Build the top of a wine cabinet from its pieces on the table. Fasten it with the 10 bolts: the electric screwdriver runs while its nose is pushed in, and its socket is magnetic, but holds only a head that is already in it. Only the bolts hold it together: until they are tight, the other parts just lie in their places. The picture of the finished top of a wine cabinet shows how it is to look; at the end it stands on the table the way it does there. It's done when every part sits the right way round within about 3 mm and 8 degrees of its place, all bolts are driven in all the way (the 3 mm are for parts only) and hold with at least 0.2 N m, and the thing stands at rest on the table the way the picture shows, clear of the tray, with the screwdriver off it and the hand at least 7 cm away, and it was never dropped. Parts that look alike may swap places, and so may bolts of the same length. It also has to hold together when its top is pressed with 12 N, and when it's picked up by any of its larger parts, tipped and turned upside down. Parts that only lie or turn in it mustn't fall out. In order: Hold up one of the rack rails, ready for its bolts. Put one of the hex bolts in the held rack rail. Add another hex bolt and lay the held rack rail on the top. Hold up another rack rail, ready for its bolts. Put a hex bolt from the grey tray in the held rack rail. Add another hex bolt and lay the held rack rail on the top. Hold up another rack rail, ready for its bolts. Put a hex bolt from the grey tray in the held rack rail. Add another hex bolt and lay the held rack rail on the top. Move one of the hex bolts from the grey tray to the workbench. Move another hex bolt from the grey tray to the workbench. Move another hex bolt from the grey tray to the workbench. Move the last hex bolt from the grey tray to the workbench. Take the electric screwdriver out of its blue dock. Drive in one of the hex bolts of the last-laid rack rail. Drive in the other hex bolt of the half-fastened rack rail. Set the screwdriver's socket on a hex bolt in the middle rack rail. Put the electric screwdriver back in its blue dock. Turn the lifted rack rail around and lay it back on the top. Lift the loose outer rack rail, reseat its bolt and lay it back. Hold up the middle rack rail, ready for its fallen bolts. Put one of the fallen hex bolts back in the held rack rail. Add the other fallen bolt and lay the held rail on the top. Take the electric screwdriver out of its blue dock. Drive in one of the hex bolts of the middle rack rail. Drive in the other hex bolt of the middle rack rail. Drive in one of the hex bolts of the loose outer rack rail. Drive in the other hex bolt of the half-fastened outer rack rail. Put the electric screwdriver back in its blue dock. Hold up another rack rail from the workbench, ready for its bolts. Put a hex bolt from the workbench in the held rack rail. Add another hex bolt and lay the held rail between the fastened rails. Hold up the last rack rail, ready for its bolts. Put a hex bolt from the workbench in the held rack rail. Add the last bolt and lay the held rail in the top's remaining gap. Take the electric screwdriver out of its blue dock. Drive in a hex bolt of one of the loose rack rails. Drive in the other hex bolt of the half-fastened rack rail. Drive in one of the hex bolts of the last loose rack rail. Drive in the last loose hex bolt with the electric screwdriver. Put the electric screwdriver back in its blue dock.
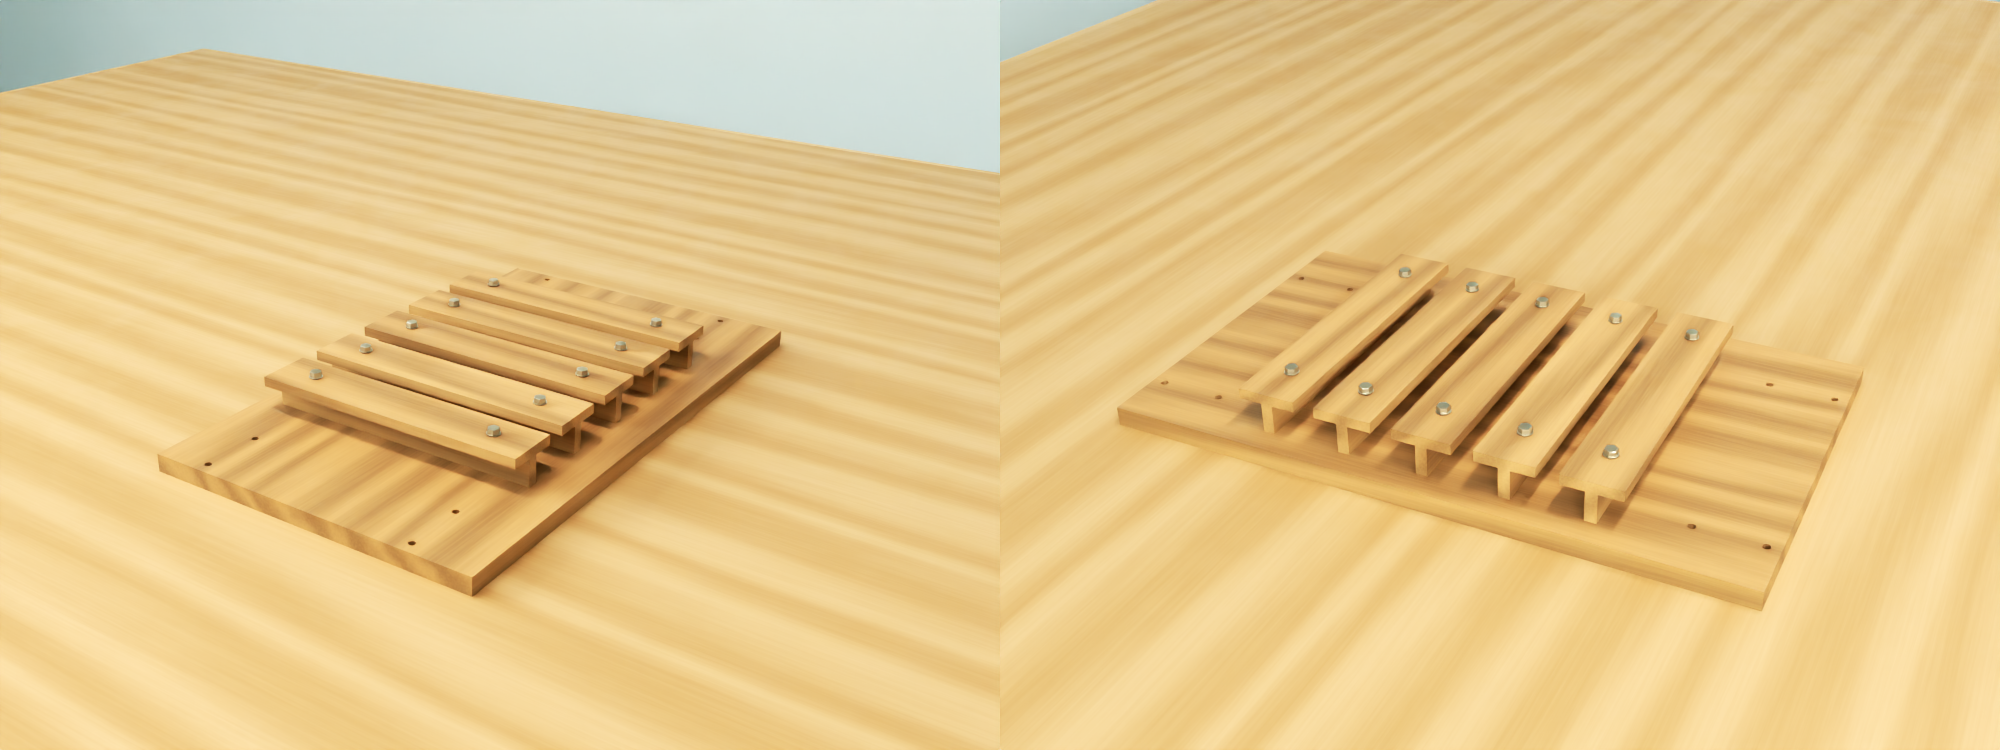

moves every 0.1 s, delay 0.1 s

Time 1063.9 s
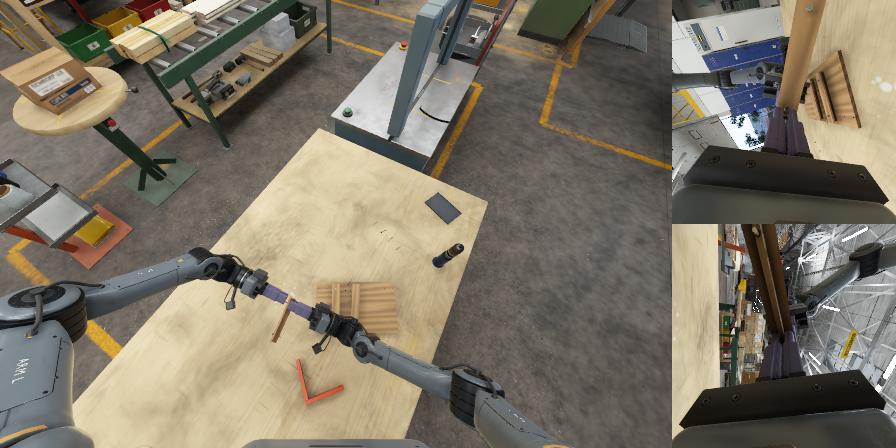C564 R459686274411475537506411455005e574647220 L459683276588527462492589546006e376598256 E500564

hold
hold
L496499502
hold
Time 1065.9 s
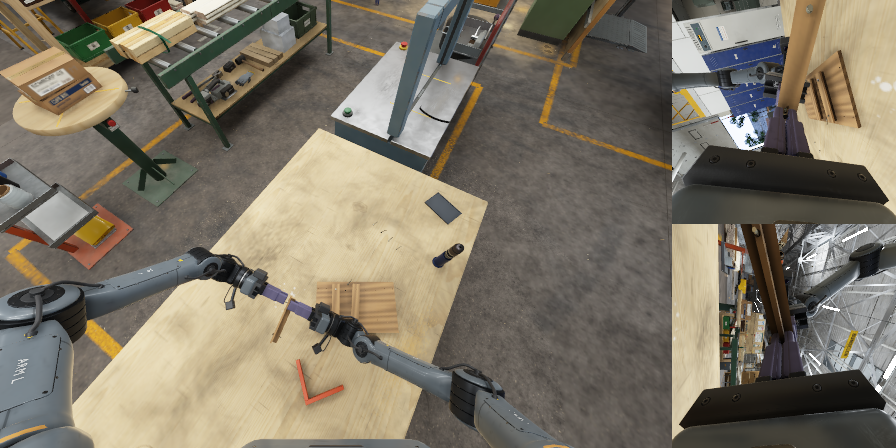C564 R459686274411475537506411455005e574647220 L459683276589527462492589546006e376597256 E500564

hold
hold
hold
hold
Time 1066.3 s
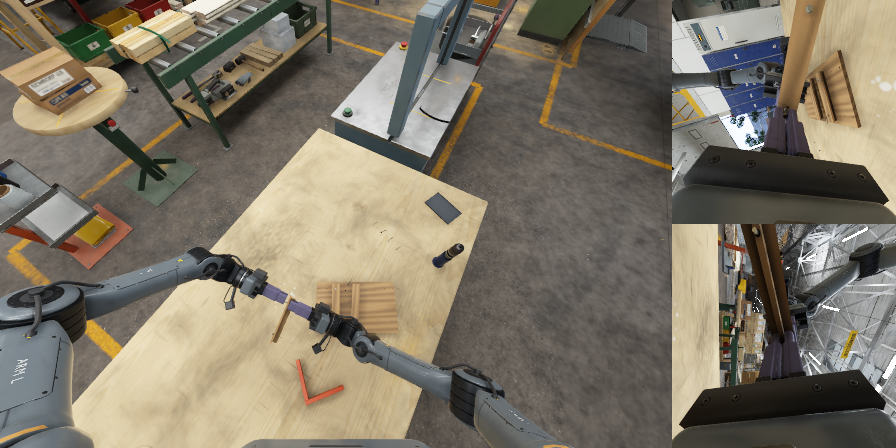C564 R459686274411475537506411455005e574647220 L459683276589527462492589546006e376597256 E500564

hold
hold
hold
L496500502500500500514
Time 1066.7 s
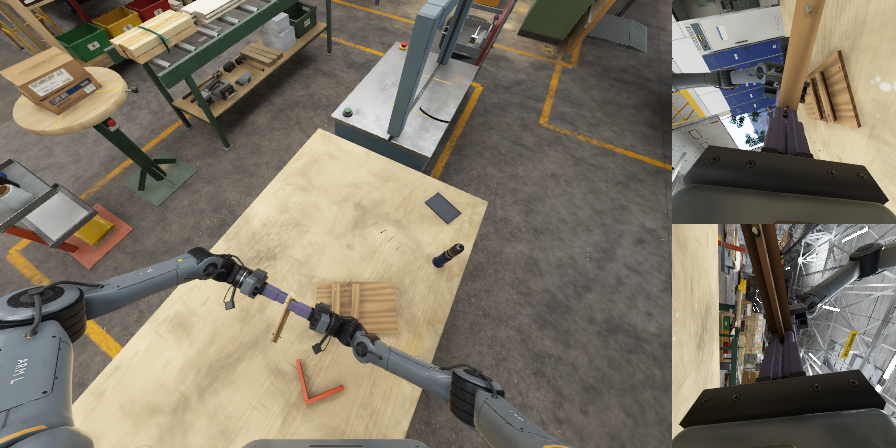C564 R459686274411475537506411455005e574647220 L459683276589527462492589546006e376597256 E500564

L496500502500500500509
hold
hold
hold
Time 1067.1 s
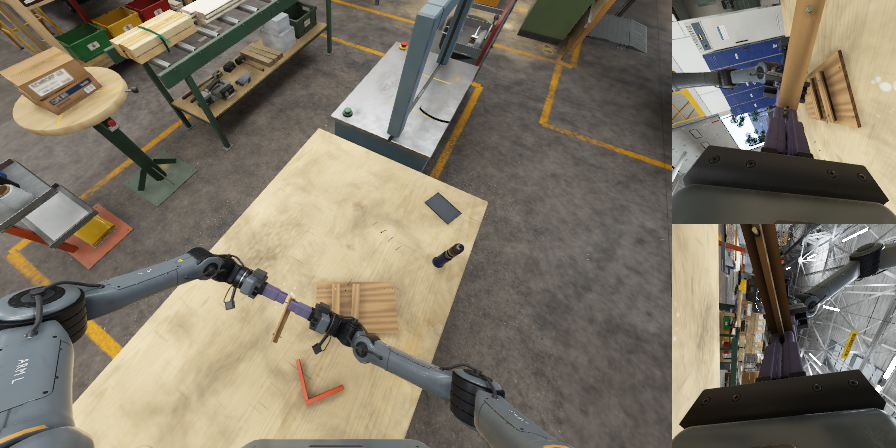C564 R459687274411475537505411455005e574647220 L458683277589527463492589545014e376597256 E500564

hold
hold
hold
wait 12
L501500499
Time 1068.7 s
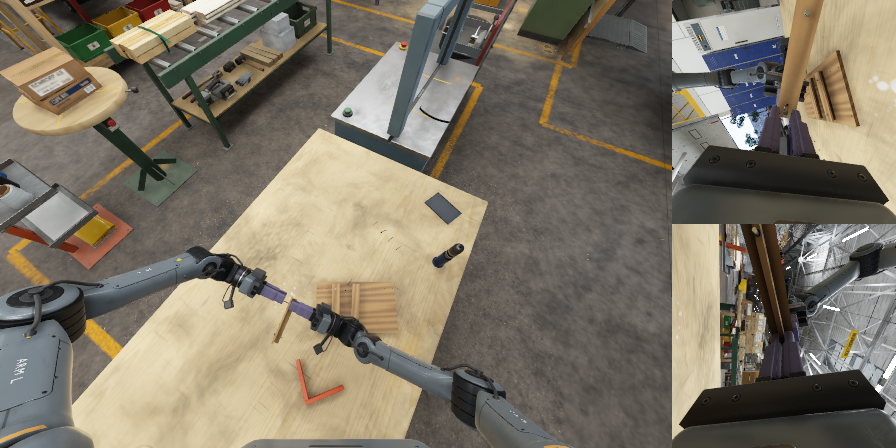C564 R460687274411475538506411455005e574647220 L458683277589527462492589546015e376597256 E500564

L502501498500499500500
L505502498500498499500
L507503497501497498500
L507503496501497498500
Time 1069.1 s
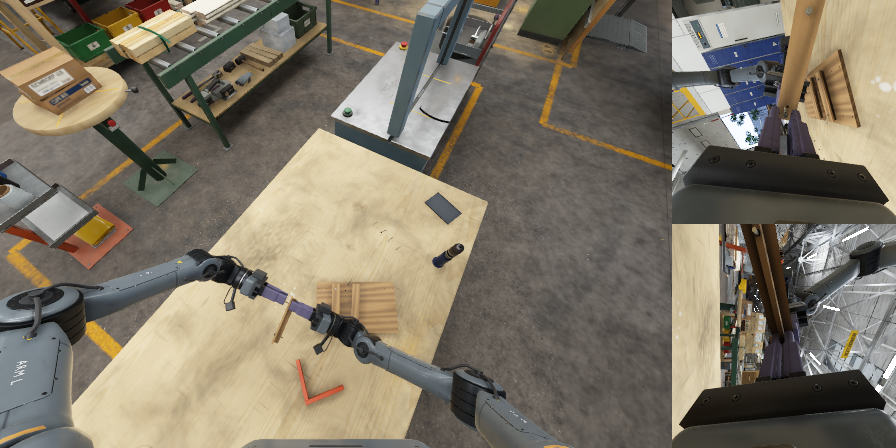C564 R460687274411475538506411455005e574647220 L460684276590526465492589546015e376599254 E500564

L506502497
L504501499500499499500
hold
hold
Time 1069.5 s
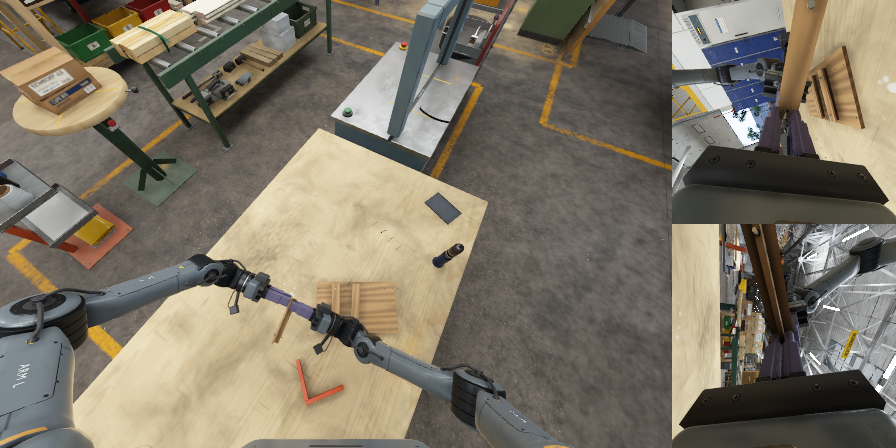C564 R460687274411475538506411455005e574647220 L461684275591525467493589546015e375600253 E500564

hold
L500500500500500500485
hold
hold
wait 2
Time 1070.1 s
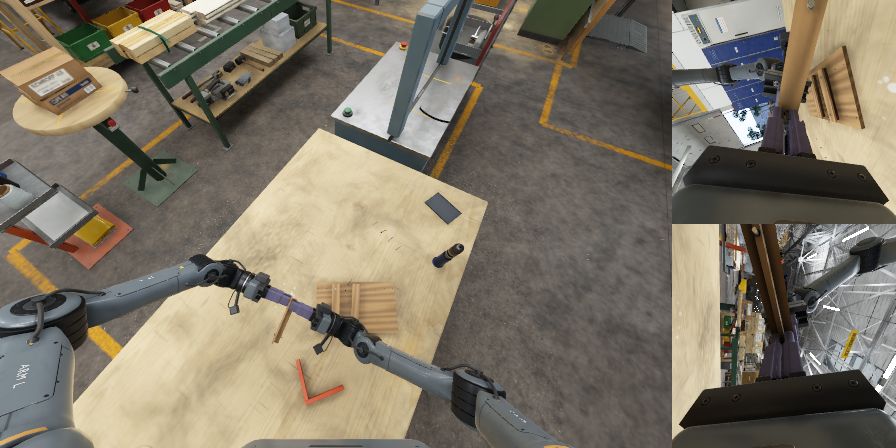C564 R460687274411475538506411455005e574647220 L461684275591525467493589546006e375600253 E500564

hold
hold
hold
hold
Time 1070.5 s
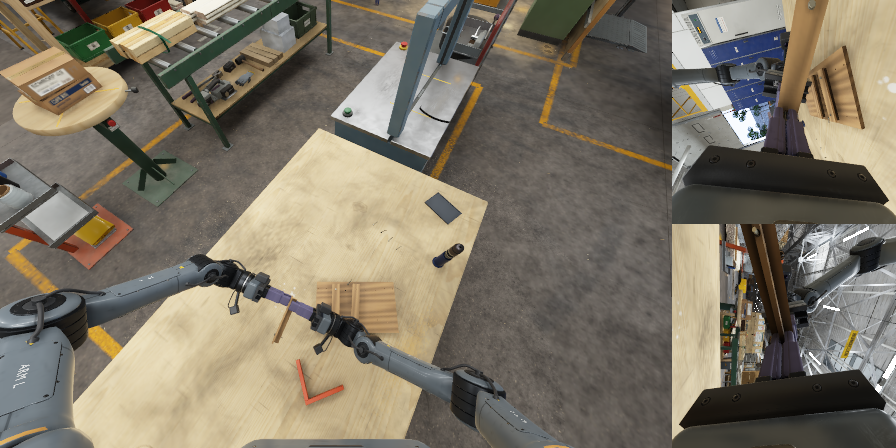C564 R460687274411475538505411455005e574647220 L461684275591525467493589546006e375600253 E500564

hold
hold
hold
L499500500
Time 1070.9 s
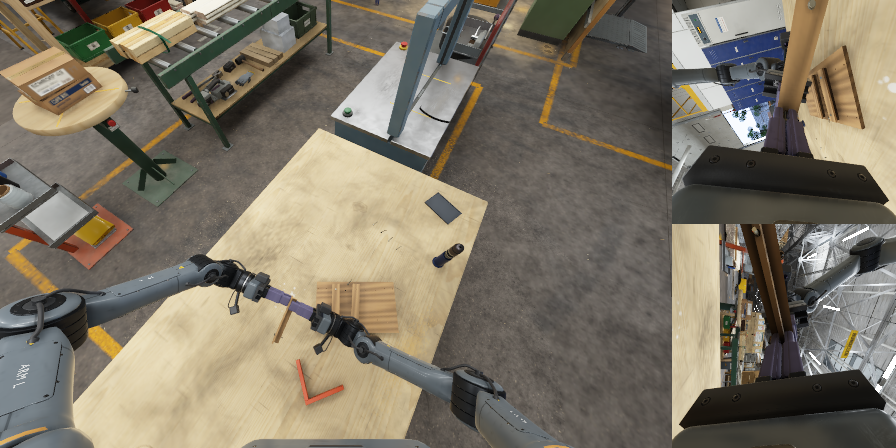C564 R460687274411475538505411455005e574647219 L461684275591525467493589546006e375600253 E500564

L498500500
L496500501
L495499501
L495499502
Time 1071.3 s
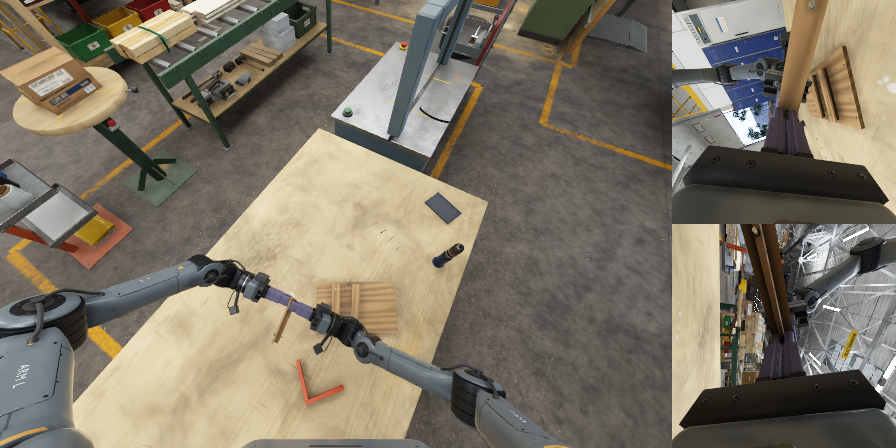C564 R460687274411476538505411455005e574647220 L461684275591524467493589546006e375600253 E500564

L495499502
L495499502
hold
hold
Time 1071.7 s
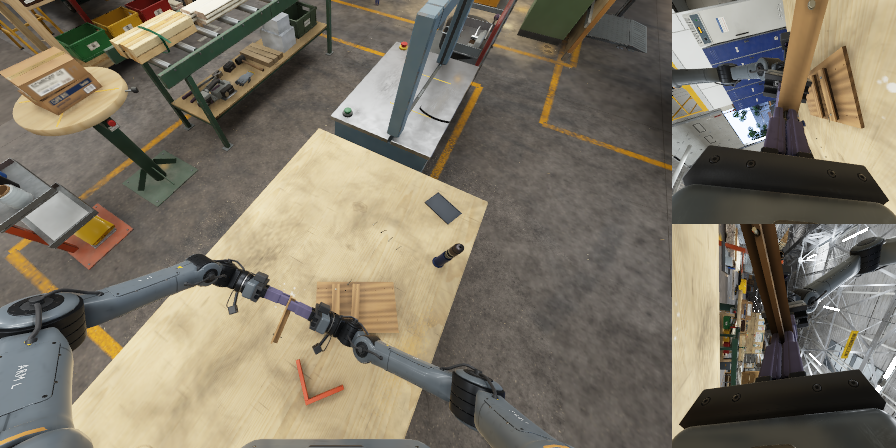C564 R459686274411475537506411455005e574647220 L460684275591524467493589546006e375600253 E500564

hold
hold
hold
L495500502
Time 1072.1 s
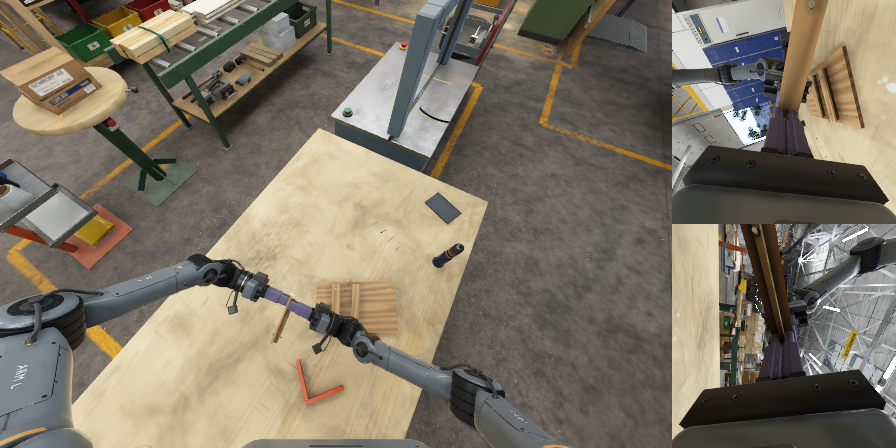C564 R459686274411475537506411455005e574647220 L460684275591524467493589546006e375600253 E500564

hold
L495500502
L495500502
hold
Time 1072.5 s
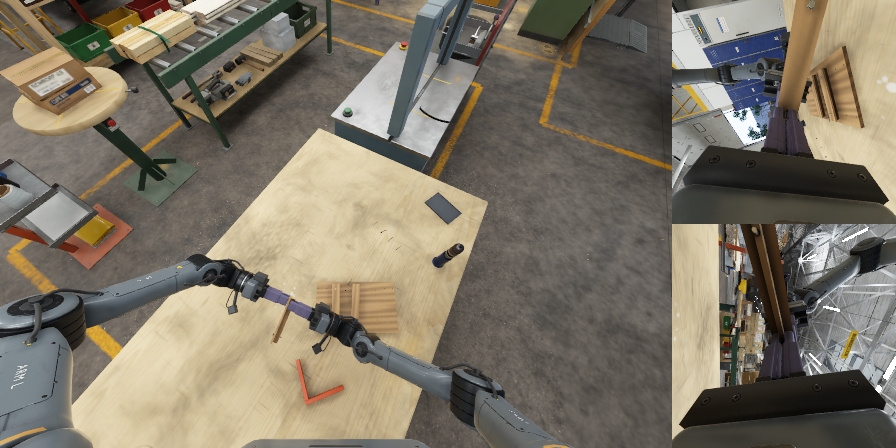C564 R459686274411475537506411455005e574647220 L460684275591524467493589546006e375600253 E500564

L494500503
hold
L495500502
hold
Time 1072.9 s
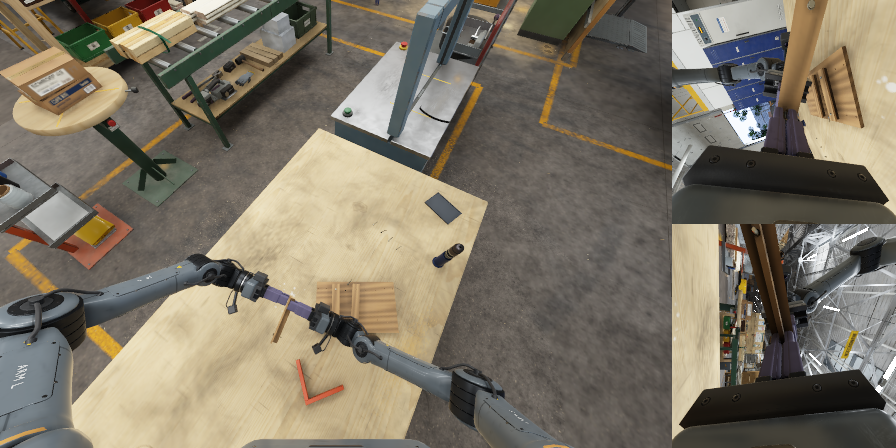C564 R459686274411475537506411455005e574647220 L460684275591524467493589546006e375600253 E500564

L495500502
hold
hold
hold
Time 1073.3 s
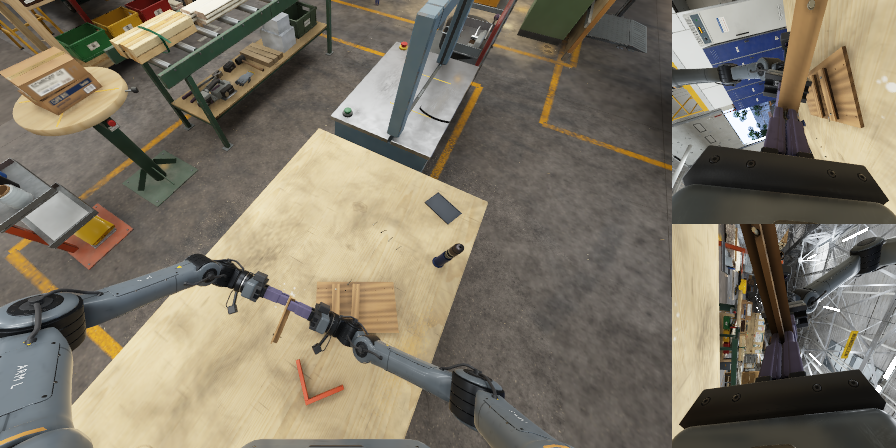C564 R459686274411475537506411455005e574647220 L460684275591524467493589546006e375600253 E500564

hold
hold
L494500503
hold
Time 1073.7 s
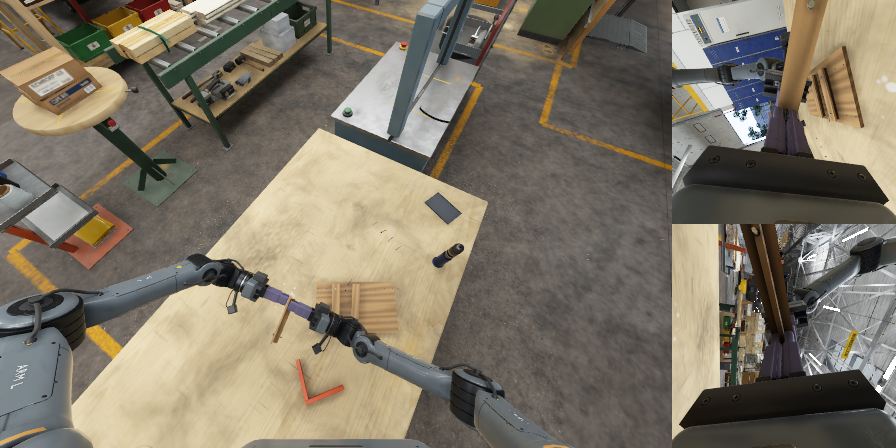C564 R459686274411475537506411455005e574647220 L460684275591524467493589546006e375600253 E500564

hold
L495500502
hold
hold
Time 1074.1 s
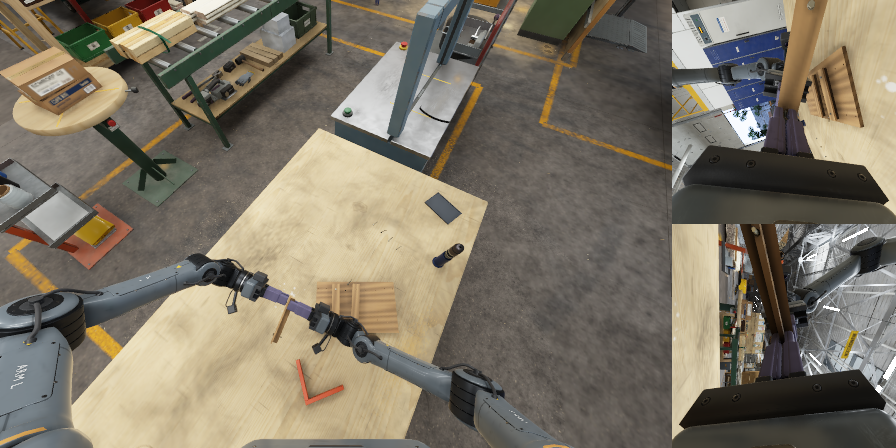C564 R459686274411475537506411455005e574647220 L460684275591524467493589546006e375600253 E500564

hold
hold
L494500502
hold
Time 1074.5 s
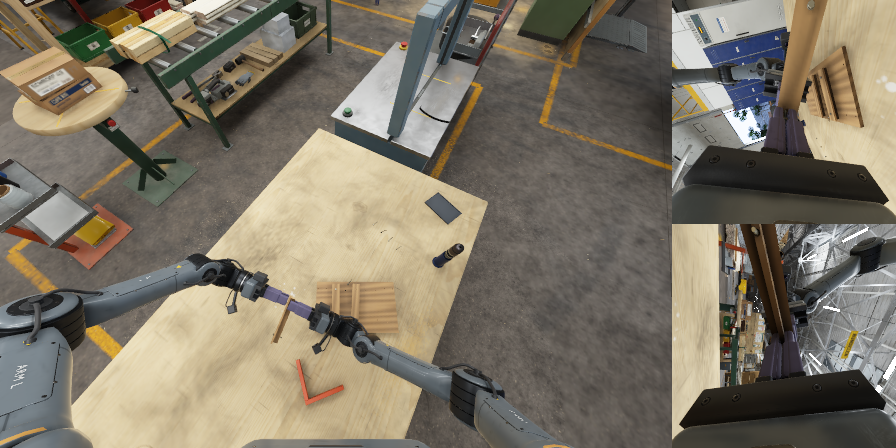C564 R459686274411475537506411455005e574647220 L460684275591524467493589546006e375600253 E500564

hold
hold
hold
hold
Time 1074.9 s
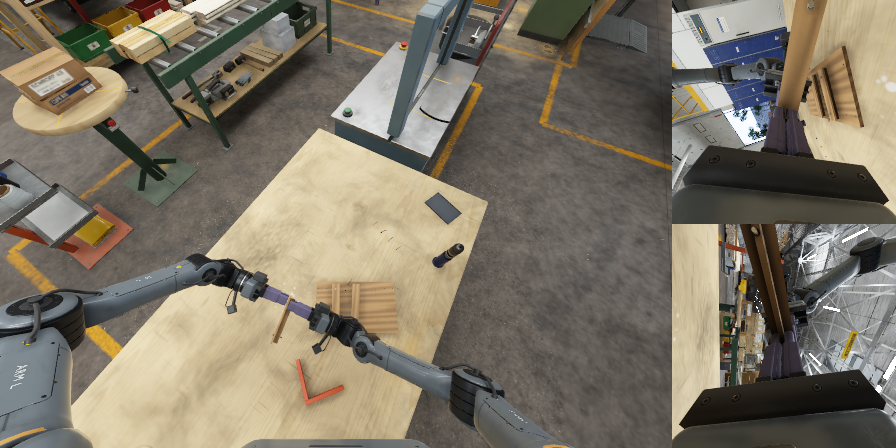C564 R459686274410475537506411455005e574647220 L460684275591524467493589546006e375600253 E500564

hold
hold
hold
hold
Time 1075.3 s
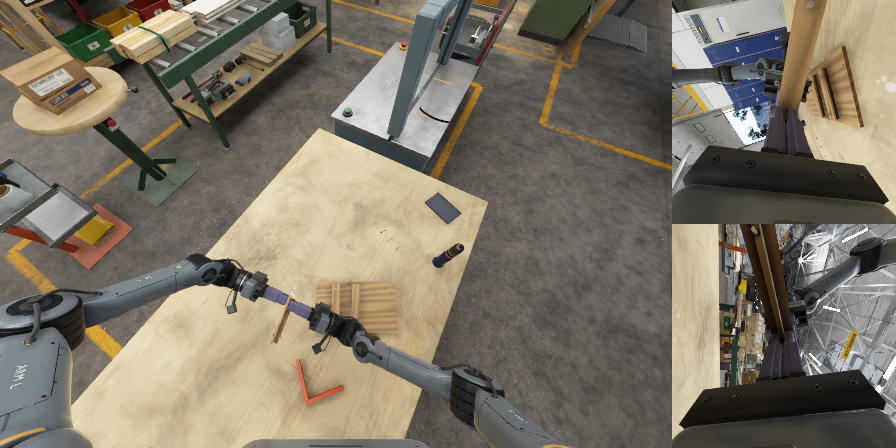C564 R459686274410475537506411455005e574647220 L460684275591524467493589546006e375600253 E500564

hold
hold
hold
hold
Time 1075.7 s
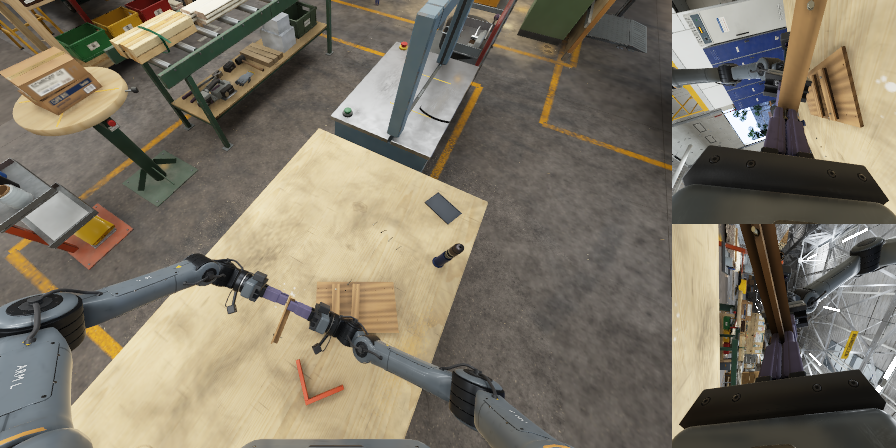C564 R459686274410475537506411455005e574647220 L460684275591524467493589546006e375600253 E500564

hold
hold
L495500502
hold
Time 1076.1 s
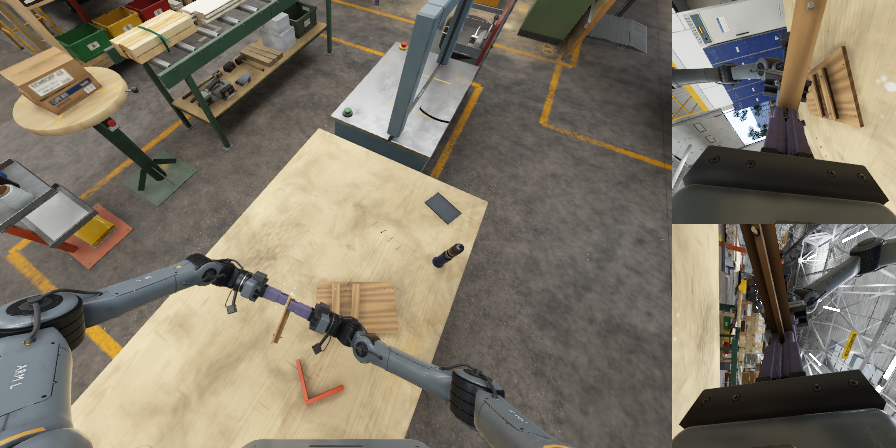C564 R459686274410475537506411455005e574647220 L460684275591524467493589546006e375600253 E500564

hold
hold
hold
hold
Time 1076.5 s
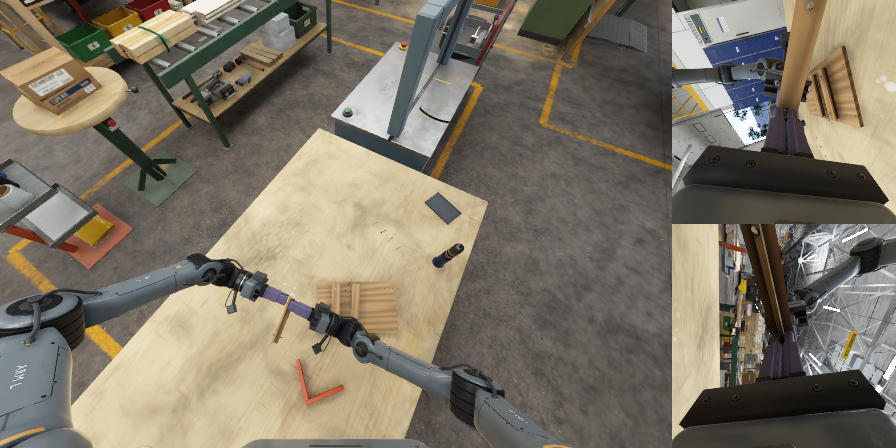C564 R459686274410475537506411455005e574647220 L460684276591524467493589546006e375599253 E500564

hold
L494500502
hold
hold
